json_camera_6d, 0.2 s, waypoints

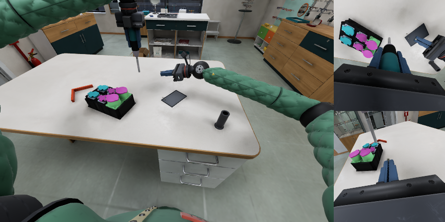R -22 -214 698, -93 -3 37, 28 -71 64, 2. L -153 -317 583, -1 70 72, 99 9 -8, 36. Base. Camera 523, 0 -70 -72
{"right": {"position": [-0.022, -0.214, 0.698], "rotation": [-0.240, -0.700, -0.672, 0.277, -0.713, 0.644], "gripper": 0.002}, "left": {"position": [-0.153, -0.317, 0.583], "rotation": [0.121, -0.711, 0.692, 0.993, 0.091, -0.081], "gripper": 0.036}, "base": [0.000, 0.000, 0.000]}

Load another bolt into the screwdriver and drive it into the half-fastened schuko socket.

{"right": {"position": [-0.045, -0.218, 0.699], "rotation": [-0.111, -0.713, -0.693, 0.288, -0.690, 0.664], "gripper": 0.003}, "left": {"position": [-0.105, -0.331, 0.580], "rotation": [0.122, -0.714, 0.689, 0.993, 0.090, -0.082], "gripper": 0.029}, "base": [0.000, 0.000, 0.000]}
